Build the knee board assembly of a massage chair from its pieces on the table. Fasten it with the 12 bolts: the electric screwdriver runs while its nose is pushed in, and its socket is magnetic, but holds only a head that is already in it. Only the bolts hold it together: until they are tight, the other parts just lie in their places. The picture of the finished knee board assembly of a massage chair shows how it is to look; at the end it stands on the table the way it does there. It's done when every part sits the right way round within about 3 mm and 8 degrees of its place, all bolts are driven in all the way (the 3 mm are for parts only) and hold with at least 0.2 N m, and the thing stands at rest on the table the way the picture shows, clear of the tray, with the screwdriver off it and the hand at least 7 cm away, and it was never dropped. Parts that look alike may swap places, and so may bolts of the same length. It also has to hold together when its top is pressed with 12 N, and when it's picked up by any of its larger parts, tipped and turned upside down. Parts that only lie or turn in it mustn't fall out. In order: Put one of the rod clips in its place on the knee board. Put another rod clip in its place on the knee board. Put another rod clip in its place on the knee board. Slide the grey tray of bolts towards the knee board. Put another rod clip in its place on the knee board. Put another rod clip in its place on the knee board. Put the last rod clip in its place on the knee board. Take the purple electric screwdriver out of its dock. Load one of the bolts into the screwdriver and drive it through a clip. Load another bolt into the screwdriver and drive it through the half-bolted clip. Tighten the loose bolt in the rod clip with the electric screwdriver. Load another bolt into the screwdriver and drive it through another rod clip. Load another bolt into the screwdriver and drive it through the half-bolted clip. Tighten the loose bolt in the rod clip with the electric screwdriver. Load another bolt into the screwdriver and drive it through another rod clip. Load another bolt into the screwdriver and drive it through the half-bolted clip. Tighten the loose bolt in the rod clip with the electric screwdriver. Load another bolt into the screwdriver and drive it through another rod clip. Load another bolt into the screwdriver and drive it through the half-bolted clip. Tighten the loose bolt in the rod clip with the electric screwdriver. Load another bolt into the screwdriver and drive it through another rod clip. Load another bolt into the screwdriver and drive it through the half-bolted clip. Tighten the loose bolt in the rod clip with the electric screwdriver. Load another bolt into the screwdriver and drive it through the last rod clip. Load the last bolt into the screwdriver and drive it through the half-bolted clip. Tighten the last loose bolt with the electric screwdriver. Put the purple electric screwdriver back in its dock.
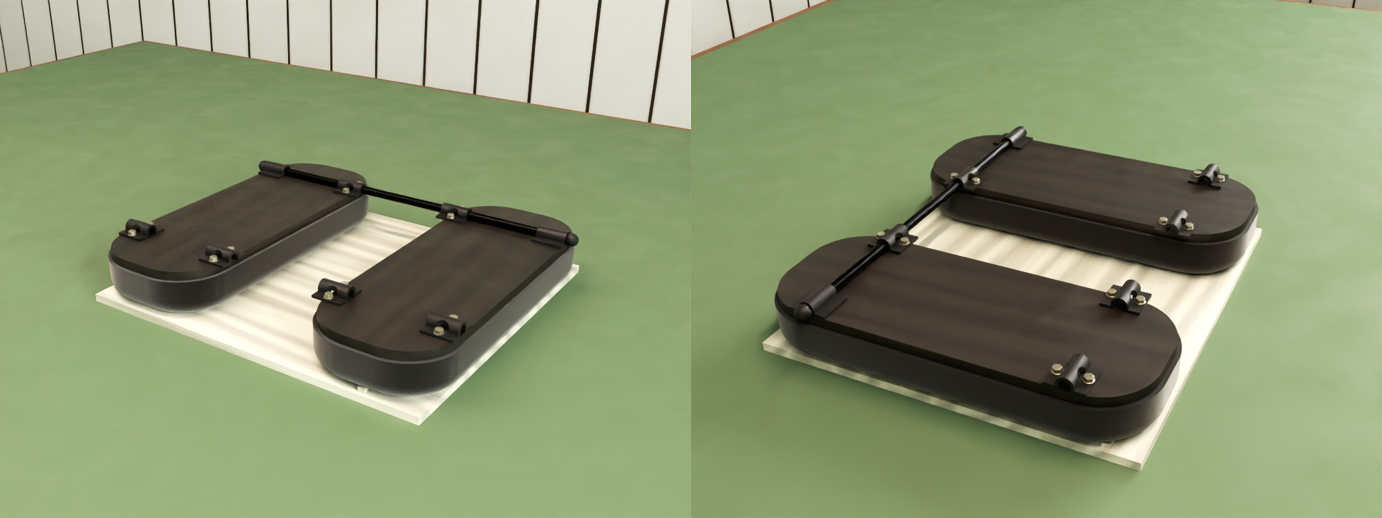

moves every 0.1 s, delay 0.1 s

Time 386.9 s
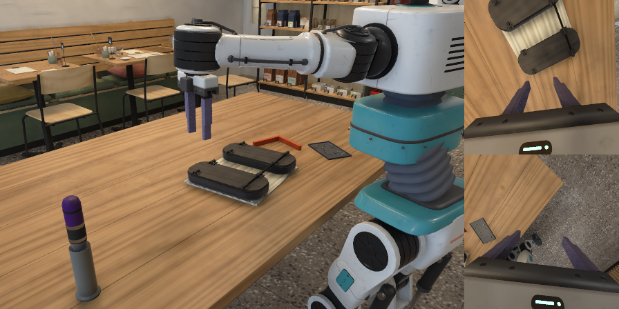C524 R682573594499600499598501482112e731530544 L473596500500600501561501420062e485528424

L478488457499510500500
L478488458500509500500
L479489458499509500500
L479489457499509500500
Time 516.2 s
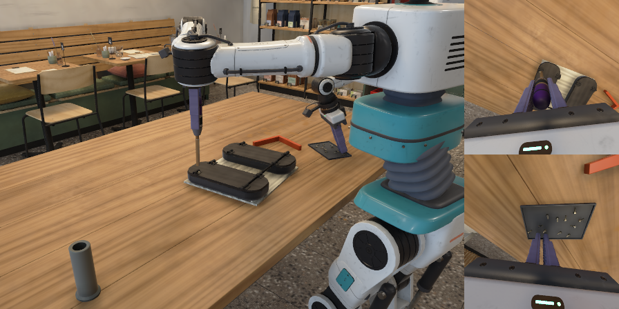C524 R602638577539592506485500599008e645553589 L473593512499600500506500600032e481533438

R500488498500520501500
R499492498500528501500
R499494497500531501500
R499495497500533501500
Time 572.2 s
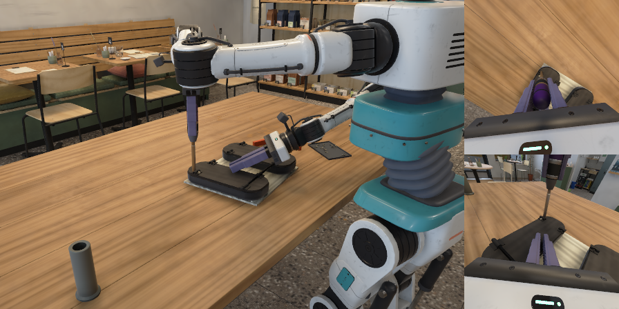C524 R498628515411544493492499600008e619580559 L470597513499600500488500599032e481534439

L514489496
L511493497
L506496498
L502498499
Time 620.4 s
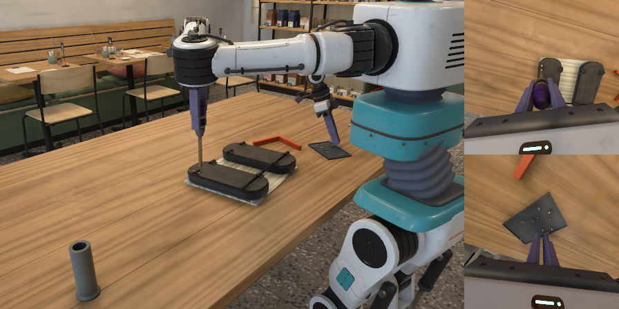C524 R598635585537592485536500593008e642544590 L475593510499600501533500594032e482533436

R498494500500505500500
R497494501500510500500
R497496501500513500500
R496498501500516500500e501498500
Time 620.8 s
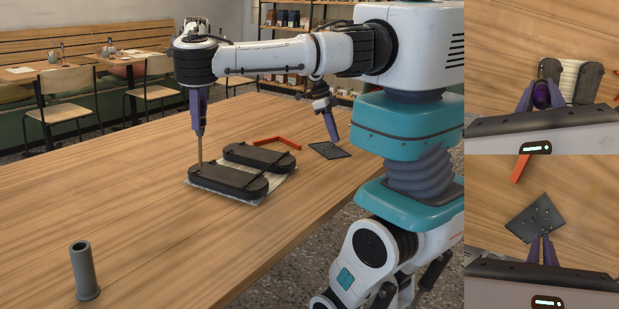C524 R596633585534592481548500588008e643544590 L475593510499600501533500594032e482533436

R495498501500517500500
R494499501500517500500
R495500502500518500500
R494500502500518500500
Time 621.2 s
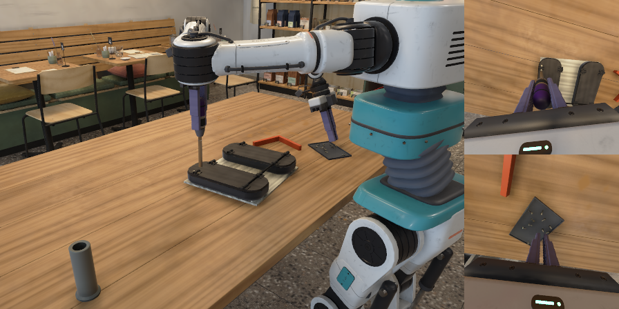C524 R594632585529592473567500575008e643544590 L475593510499600501533500594032e482532436

R494500502500517500500
R494500501500517500500
R495500502500518500500
R495501501500518500500
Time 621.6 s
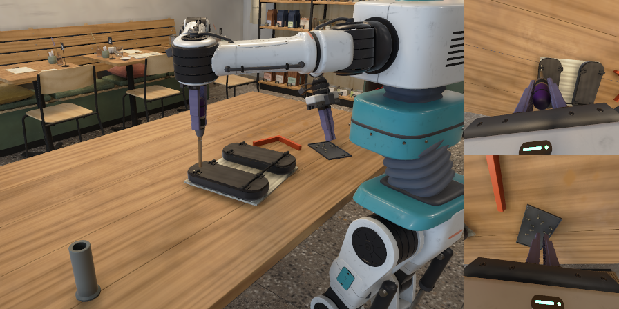C524 R592632586521592467584500554008e645545590 L475593510499600501533500594032e482532436

R494501502500517501500e507499502
R495501502500516501500
R495501502500515500500
R496502501500512500500
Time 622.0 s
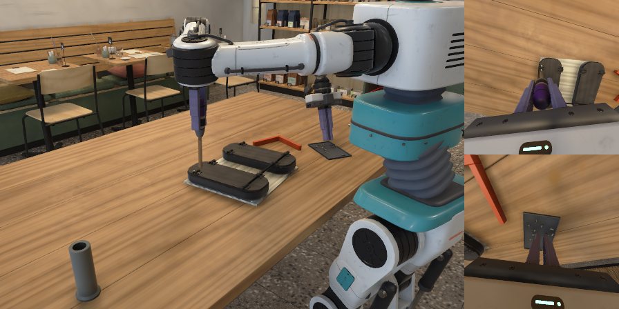C524 R589633587511592462596501528008e649546591 L475593510499600501533500594032e482533436

R497502501500510500500
R498504501500507500500
R499506501500504500500
hold
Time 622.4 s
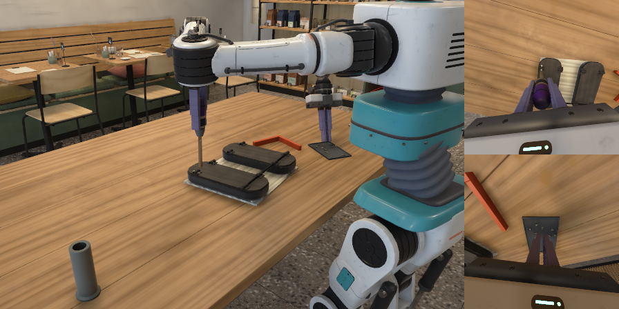C524 R588635587507592461598500517008e650547591 L475593510499600501533500594032e482533436

R500502500
hold
R500500500
hold
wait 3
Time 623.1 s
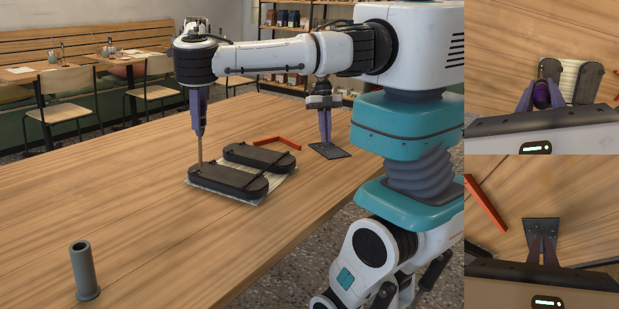C524 R588635587506592461598501517008e650547591 L475593510499600501533500594032e482533436

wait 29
R500503500
R500507500
R500510500
R500509500
R499506500
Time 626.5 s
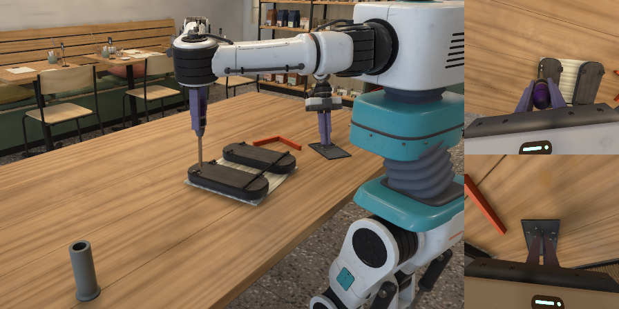C524 R588638587507592461598500517008e649549590 L475593510499600501533500594032e482533436

R500503500
R500501500
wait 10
R500501500500500500492
hold
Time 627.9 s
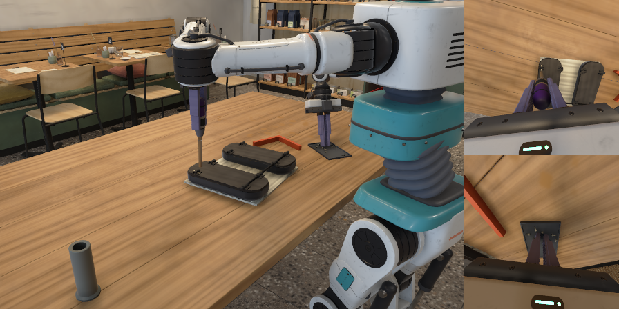C524 R588639588506592461598500517008e649550590 L475593510499600501533500594032e482533436

hold
hold
hold
hold
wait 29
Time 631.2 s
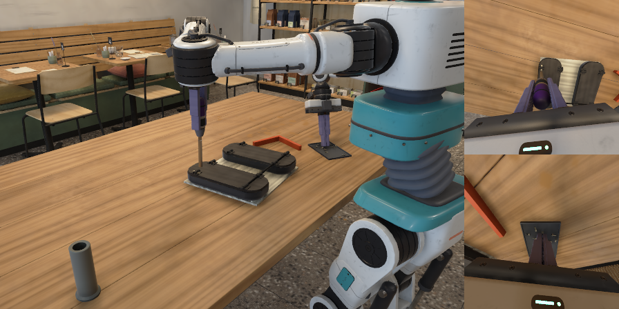C524 R588639588506592461598500517002e649550590 L475593510499600501533500594032e482533436

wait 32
R500496500
R500487500
R496475498503498501500e503483504
R489466495506495501500
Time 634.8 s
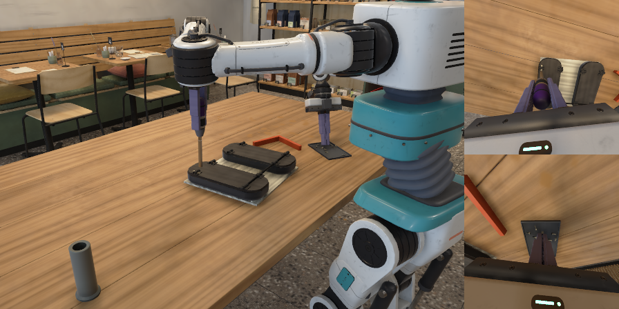C524 R588637588506592461598501517002e649549590 L475593510499600501533500594032e482533436

R482465492510491502500
R476470489512488503500
R472476488514486504500
R470481488514486505500e481481499
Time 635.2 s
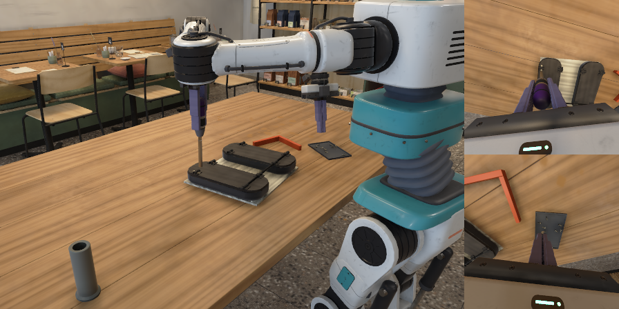C524 R580623584507597475596501530002e648539592 L475593510499600501533500594032e482532436

R469485487514486507500
R467486485514486507500
R466488484513486508500
R467491483513486509500
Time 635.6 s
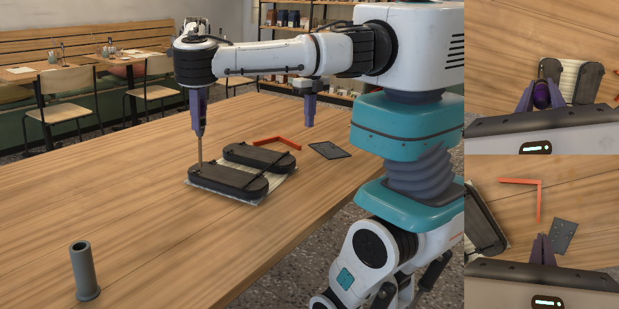C524 R565615577500600500585500552002e636531590 L475593510499600500533500594032e482533436

R467493484512486510500
R466495484512486510500
R466496484511486510500e480495492
R466497484511486511500
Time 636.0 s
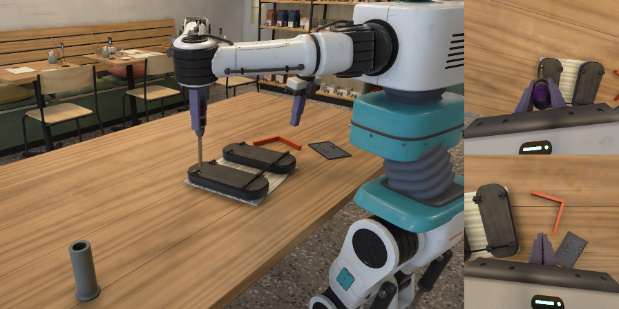C524 R550612570484597517573500569002e627529587 L475593510499600500533500594032e482533436

R467498484510486512500
R468500483509486513500
R468501484509486514500
R468501483509486514500
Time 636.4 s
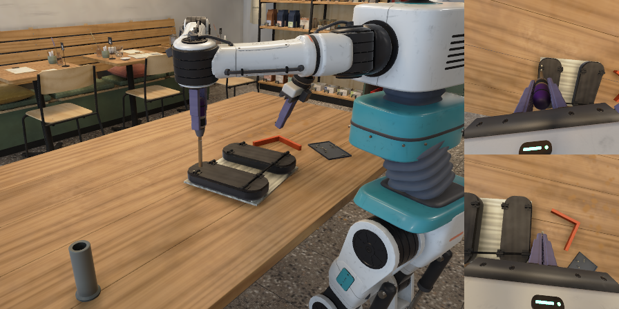C524 R536612563462589525556500583002e622531584 L475593510499600501533500594032e482534436

R468502483508486514500
R469505483507486514500
R469507485506486515500
R469508485505486515500
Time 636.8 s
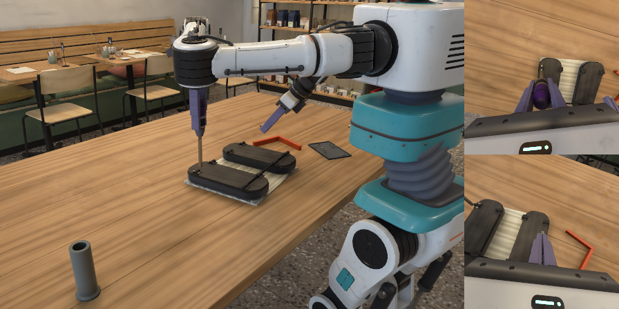C524 R524613557442578525540500592002e619535582 L475593510499600501533500594032e482534436

R470513485504488514500
R472520485503489512500
R479525489502492508500
R490527495501497504500
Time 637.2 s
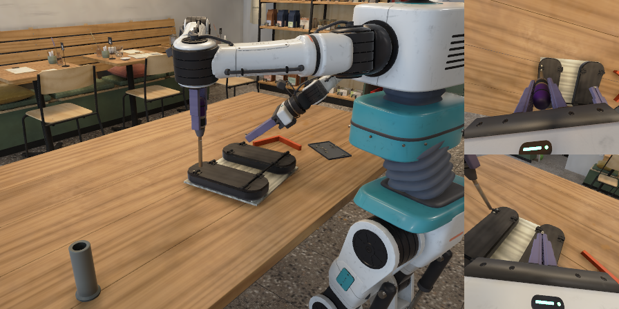C524 R509621549423562516520500598002e617550578 L475593510499600501533500594032e482534436

R498524499
R500518501
R500510501500500500500
hold
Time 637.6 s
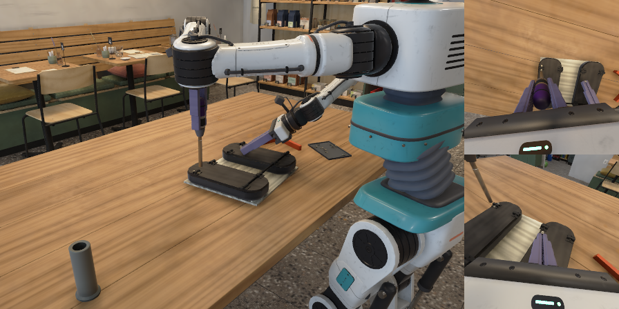C524 R507628548421560515519500598002e617556576 L475593510498600501533500594032e482533436

hold
hold
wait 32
L502495502
L505488505500499500500
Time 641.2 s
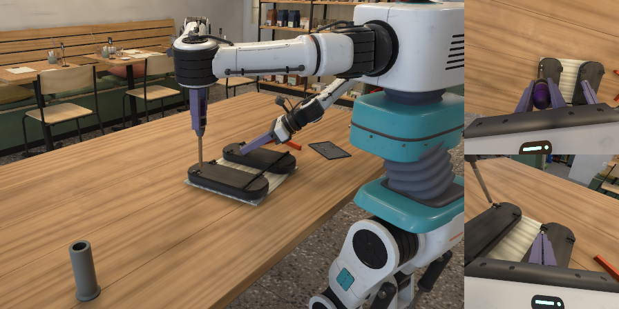C524 R507628548421559515519500598002e617557576 L475593510499600501533500594032e482533436

L513483515500495500500
L522482526500489500500
L529485534499485500500e498495538
L532489540500484500500
